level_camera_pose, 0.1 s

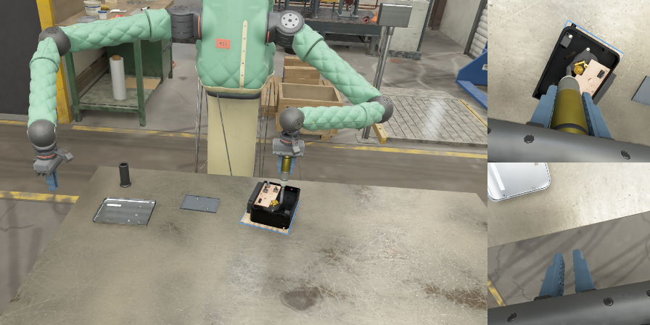R -623 869 1239, 0 100 0, -5 0 -100, 14. L 201 826 1346, 0 100 0, -100 0 5, 34. Base. Camera 1041, 3 51 86, 100 -5 0
R344717560500600500495500400014 L550707586500600500400500505034 B500500500

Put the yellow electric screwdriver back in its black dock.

L550706587500600500400500505001
